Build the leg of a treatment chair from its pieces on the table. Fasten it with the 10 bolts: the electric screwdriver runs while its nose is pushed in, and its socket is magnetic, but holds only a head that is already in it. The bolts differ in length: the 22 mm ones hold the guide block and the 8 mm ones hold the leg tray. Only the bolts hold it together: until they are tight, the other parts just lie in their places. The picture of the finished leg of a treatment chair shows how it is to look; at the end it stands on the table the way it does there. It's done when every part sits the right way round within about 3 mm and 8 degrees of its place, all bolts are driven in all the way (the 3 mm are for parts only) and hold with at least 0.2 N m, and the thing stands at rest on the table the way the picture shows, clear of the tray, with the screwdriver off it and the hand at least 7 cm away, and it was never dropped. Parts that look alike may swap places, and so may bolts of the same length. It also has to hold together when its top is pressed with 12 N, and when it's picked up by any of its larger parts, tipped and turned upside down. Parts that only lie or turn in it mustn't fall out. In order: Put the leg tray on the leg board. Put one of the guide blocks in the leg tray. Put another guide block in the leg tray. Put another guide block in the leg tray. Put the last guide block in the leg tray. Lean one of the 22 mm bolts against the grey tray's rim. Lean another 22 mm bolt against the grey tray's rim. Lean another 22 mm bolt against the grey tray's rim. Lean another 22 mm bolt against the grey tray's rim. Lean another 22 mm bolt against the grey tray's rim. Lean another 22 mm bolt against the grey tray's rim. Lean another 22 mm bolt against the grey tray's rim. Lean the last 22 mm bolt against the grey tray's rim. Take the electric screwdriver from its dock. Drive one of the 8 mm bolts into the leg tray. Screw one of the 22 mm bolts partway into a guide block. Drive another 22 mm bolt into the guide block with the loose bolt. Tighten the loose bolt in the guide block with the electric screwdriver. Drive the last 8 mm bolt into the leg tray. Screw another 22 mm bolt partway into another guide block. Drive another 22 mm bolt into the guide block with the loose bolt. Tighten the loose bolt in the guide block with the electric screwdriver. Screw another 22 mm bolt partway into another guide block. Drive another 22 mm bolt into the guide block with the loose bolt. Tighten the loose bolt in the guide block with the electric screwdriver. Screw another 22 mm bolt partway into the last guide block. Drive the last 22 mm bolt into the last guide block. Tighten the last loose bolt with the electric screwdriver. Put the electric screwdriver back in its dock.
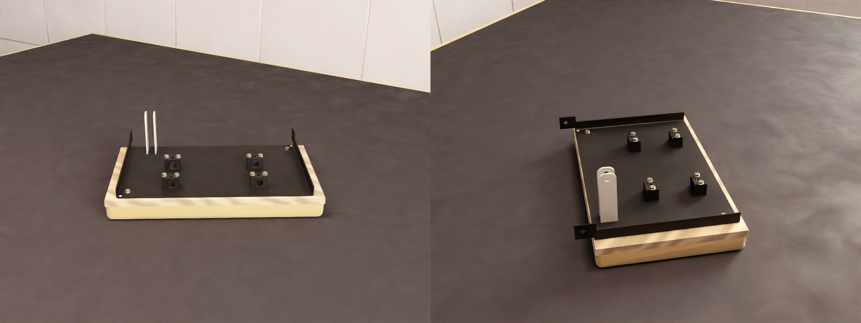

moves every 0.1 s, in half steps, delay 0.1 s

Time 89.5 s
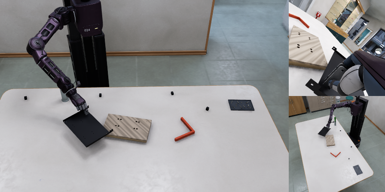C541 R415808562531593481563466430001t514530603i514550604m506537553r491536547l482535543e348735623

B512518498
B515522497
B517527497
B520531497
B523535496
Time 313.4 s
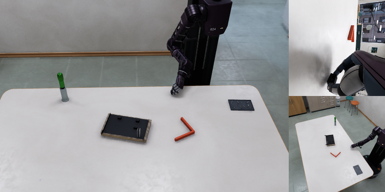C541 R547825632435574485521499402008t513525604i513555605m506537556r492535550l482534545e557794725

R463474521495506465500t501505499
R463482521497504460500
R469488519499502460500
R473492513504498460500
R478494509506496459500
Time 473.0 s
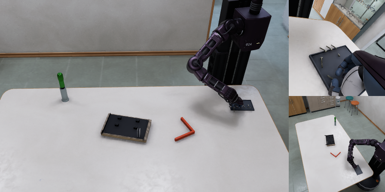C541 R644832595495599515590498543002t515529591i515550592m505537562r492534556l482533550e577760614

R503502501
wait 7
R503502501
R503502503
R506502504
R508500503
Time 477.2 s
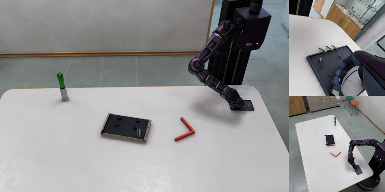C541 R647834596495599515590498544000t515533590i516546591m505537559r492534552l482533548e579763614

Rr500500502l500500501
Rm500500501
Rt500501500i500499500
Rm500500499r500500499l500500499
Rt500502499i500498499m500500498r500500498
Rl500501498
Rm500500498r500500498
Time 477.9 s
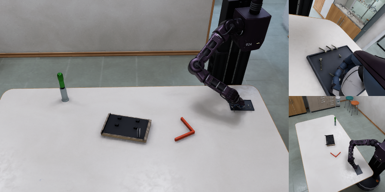C541 R647834596495599515590498543000t515533590i516545591m505537559r492534553l482533548e579763614

R501496502t500501500
R501490502
R501484502i500499500
R501486502r499501499
hold
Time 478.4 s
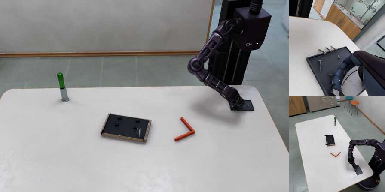C541 R647832597495599515590498543000t515534590i516545591m506537558r492534551l482534547e579762614

Rt500502499
R502500499
hold
Ri500498499
hold
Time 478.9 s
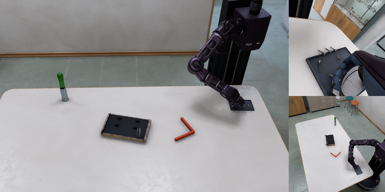C541 R647832596495599515590498543000t515534590i516545591m506537558r491535551l482534547e578762614

hold
R500496504497504499500
R499490509495508498500
R498490516492514497500
R497492525487520494500
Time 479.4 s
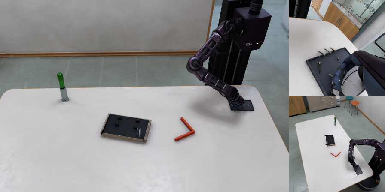C541 R647830597496599513591498541000t515534590i516545591m506537558r491535551l482534547e577761615

R495496530484526491500
R493498533484528491500
R493498531484528491500
R495496530484528491500
R495496530484526491500
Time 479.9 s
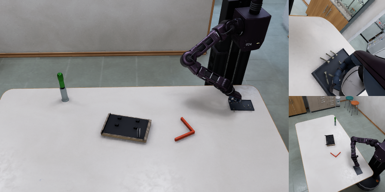C541 R645829604504600500598496520000t515534590i516545591m506537558r491535551l482534547e568757624

R495498530484526491500
R497500525486522492500
R498502518489516494500
R500504511494510496500
R500504506497504499500
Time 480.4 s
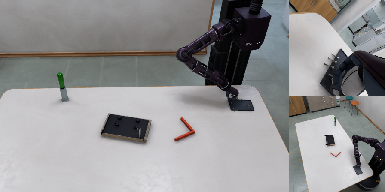C541 R643829609509599488600491503000t515534590i516545591m506537558r491535551l482534547e563754633

hold
R502500499
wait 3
R503504507
R503510518498500501500
R502514521
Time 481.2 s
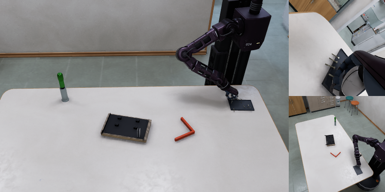C541 R643829610509599487600491502000t515534590i516545591m506537558r491535551l482534547e562755634

R501514514
R503510507t500501500i500499500
R501506504t500499500i500501500
Rt500497500i500503500
Rt500496500i499504500
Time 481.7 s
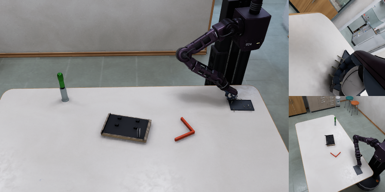C541 R643832613509599486600491502000t515534590i516545591m506537558r491535551l482534547e563757636

hold
R502500499
Rt500498501i500501500
Rt500498501
Rt500498501
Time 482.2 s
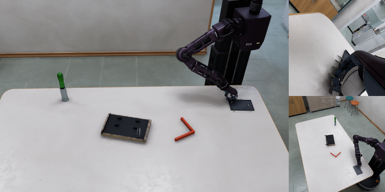C541 R643832613509599486600491502000t515531589i515549591m506537558r491535551l482534547e563757636

Rt500498501
Rt500498501
hold
hold
Rt499498501
hold
Rt499497501
hold
hold
hold
hold
Rt500499501
hold
hold
hold
hold
Rt500499501
hold
hold
hold
hold
Rt500500501
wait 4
R502492499503502501500
R501478497504506500500
R499474492510512503500m500500501r500500501l500500501
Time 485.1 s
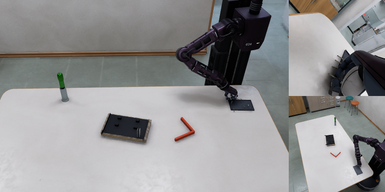C541 R643831613509599487600492501001t514529590i515549591m506537558r491535551l482534547e562756636

R498482484517520504500i500501500m500500502r500500502l500499502
R498490479521526505500m500499503
R498492477523528504500r500500502l501499502
R496492478525528503500m500500502r500500502
R496492480525528503500m500501502
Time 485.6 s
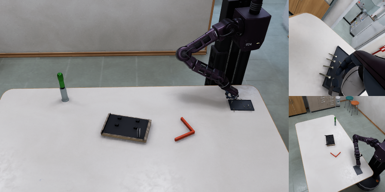C541 R642828610505600499599495484001t514529591i515550591m506536560r491535553l482533549e562755635

R496494478525528503500l500500501
R496494478527526502500r500499501
R494496479526526501500
R495496481526524501500
R496504484520518501500
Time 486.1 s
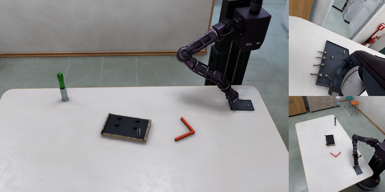C541 R639827606505598520592503462002t514529591i515550591m506537562r491534555l482533550e563754632

R500512489513512499500
R500516496506506500500
hold
hold
hold
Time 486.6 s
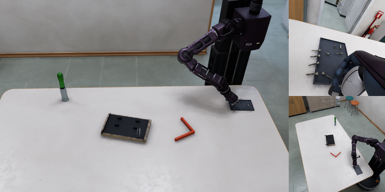C541 R638829604508595530588507454002t514529591i515550591m506537562r491534555l482533550e564756631

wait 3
R503500501
R513506510
R522514519
R522520519
R514522514
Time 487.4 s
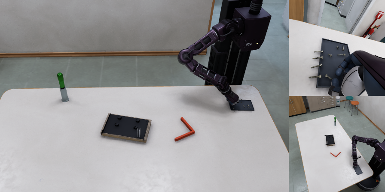C541 R641831606508595530588507454002t514529591i515550591m506537562r491534555l482533550e565758631

R507516506
hold
hold
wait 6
R502502499
R504502499
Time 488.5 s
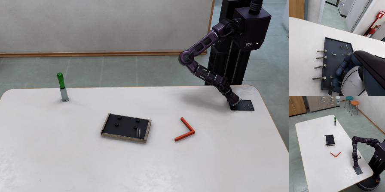C541 R642833608508595529588507454002t514529591i515550591m506537562r491534555l482533550e566760632

R506502498
R506500498
R506500498
R507502497
R507502497
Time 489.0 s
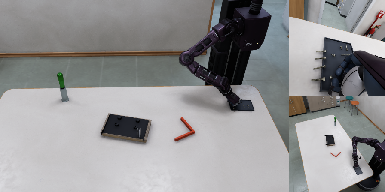C541 R643834607508595529588507454002t514529591i515550591m506537562r491534555l482533550e567761632

R507502497
Rt500499500i499501501
R506500500
hold
hold
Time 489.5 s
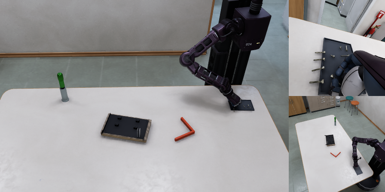C541 R644834606508595529588507454002t514528591i515549591m506537562r491534555l482533550e568762631

Rt500501500
Rt500503499i500498500m500500499
Rt501505498i501497499m500500497r500500498l501500498
Rt501505497i501496498
Rt501504498i501496498m500500497r500500497
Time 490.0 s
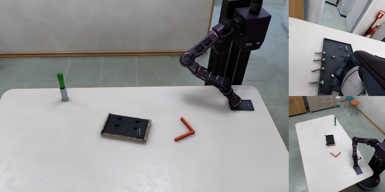C541 R644834606508595529588507454000t515531590i516548591m506537560r491534554l482533549e568762631

Rt500503499i500497499m500500497l501500498
R500502500r500500498
Rt500502500i500498500m500500497r500500498l500500498
Rr500500498l500500498
R503500501m500500497r500500498
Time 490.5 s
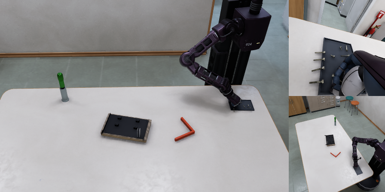C541 R644834606508595529588507454000t515534589i516545590m506537556r492534551l483533546e568762631

Ri500499500m500501498r500501498l500501498
Rt500501500m500501500r500501499l500501499
Rt500500501i500500501m500500502r500501500l500501500
Rt500499501i500501501m500499503r500500502l500500502
Rm500499503
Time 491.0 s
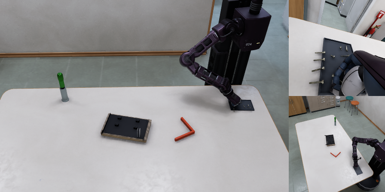C541 R644834606508595529588507454000t515534589i516545591m506537555r492534549l482534545e568762631

Rt500501500i500500499r500500502
Rt500501499
Rt500502499i500499500
hold
R502498499t500501500r500500499
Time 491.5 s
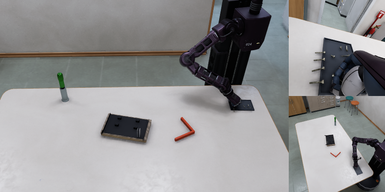C541 R644834606508595529588507454000t515534589i516545590m506536558r492534552l482534546e568762631

R500496500
R502490499
R503486501
R503486501m500500499
hold
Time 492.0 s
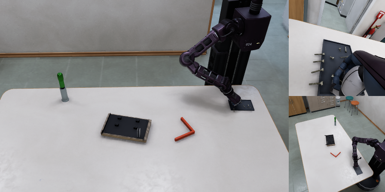C541 R644832606508595529588507454000t515534590i516545591m506536558r492534551l482534546e567762631

hold
Ri500498499
hold
hold
hold
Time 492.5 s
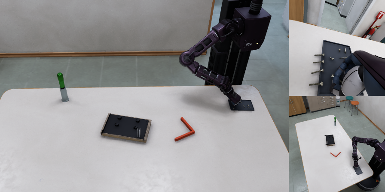C541 R644832607508595529588507454000t515534590i516545591m506536557r492534551l482534546e567761631

R502500499
R503496492502494499500
R504492481506486498500
R507494469509478496500
R510498460511470496500
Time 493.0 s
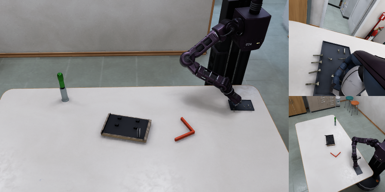C541 R644831604507595532591507459000t515534590i516545591m506536557r492534551l482534546e568761629

R510500453514466497500
R509500451516464496500
R510498453516466496500
R513498456514466497500
R510500464511472500500
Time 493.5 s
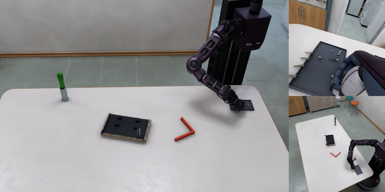C541 R647831593500590544599507487000t515534590i516545591m506536557r492534551l482534546e577765619

R510504475509480501500
R506504487504490500500
hold
hold
hold
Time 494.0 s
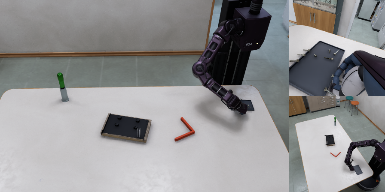C541 R648832589494587548600507499000t515534590i516545591m506536557r492534551l482534546e585768612

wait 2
R501502502
R499508503
R498512505502498499500t500501500
R498510505t500501500i500499500
Rt500499500i500501500
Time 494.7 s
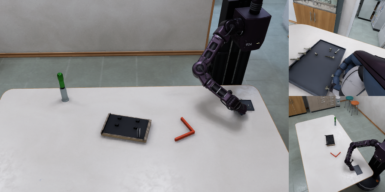C541 R648833589494587549600507500000t515534590i516545591m506536557r492534551l482534546e585768613

Rt500496500i500504500
hold
Ri499504500m500500502r500500502l500500501
Rm500500504
Rt500499501
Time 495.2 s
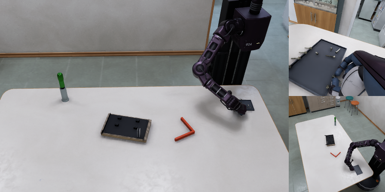C541 R648834589494587549600507500000t515530590i515549591m506536558r492534552l482534547e586769613

Ri500501501r500500502l500500501
Rm499500502l500500501
Rt500499500r500500502l500500501
Rl501499502
hold
R503500501
hold
hold
hold
hold
Ri499501501
hold
hold
hold
Ri499501500
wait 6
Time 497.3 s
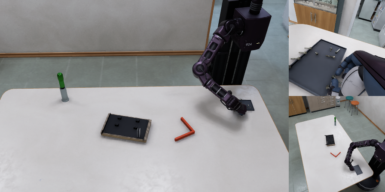C541 R648833589494587549600507500002t515528591i515550592m505536562r492534555l482533550e586769613

hold
Ri499501501
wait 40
R504486499498498501500i499500500
R507464497501494502500
R518440486501486504500i500500499
R529428476504474505500r500500501e530464445
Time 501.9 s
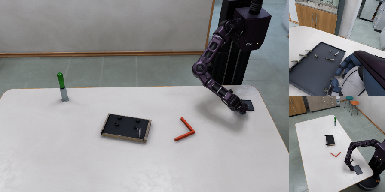C541 R648829589492587549600507503003t515528591i515551592m505536562r492534555l482533550e585768612

R539432468504466505500e552458428
R541448467506462504500e566456427
R542460469507460502500e576452430
R542468471507460497500e580440430
R540474471507464491500e579434437
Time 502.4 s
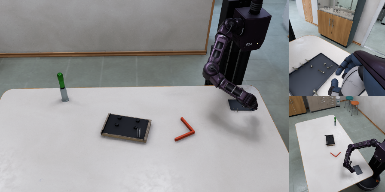C541 R657816581476585548594509532003t515528591i515551591m505536562r492534556l482533550e598758597

R540480476505466485500e577438451
R536484482503470480500e568450465
R533488491501470476500e557464476
R528492500500474472500e537480485
R524496508497474471500
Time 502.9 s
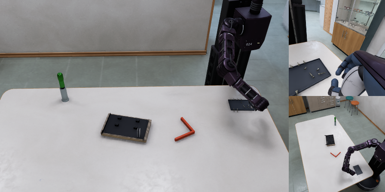C541 R667812576477587544582494556003t515528591i515551591m505536562r492534556l482533550e615745586

R522500517492474473500
R520504529487472477500
R516508537483472483500e493490498
R515512544479470491500e500478494
R512520547478470498500
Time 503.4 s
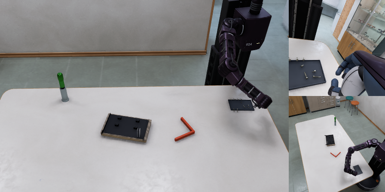C541 R673813581485594531565486574003t515528591i515551591m505536562r492534556l482533550e617744585

R511528549478468504500e519484493
R510540548480470508500
R509554546481472512500
R508560538483478511500
R506554526488484507500
